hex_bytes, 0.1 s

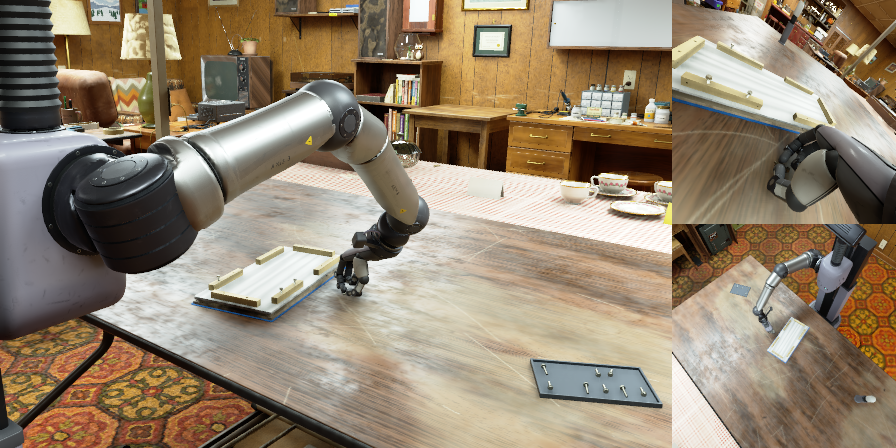R 24 440 1073, -21 97 -13, -51 0 86, 0, tips 15 31 90, 16 48 91, 6 36 61, -8 34 54. Base. Camera 438, 0 27 96, 100 -1 0

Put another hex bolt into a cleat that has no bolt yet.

7F27FE7FA800800800FFF800800800800800800800800800800800800800800800
